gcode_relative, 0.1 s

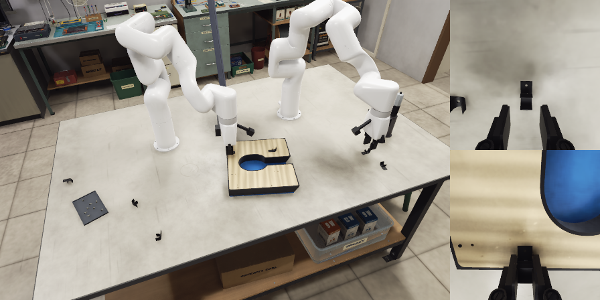R 288 -82 71, -1 -1 -100, 96 -28 -1, 16. L 471 504 61, 0 0 -100, -100 6 0, 34. Camera 1276 -384 923, -74 21 -64, 32 95 -6

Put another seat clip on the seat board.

T1 G91 G1 X0.3 Y0.2 Z-1.0 A0.0 B0.0 C0.0 S9.2
T2 G91 G1 X0.0 Y0.1 Z0.0
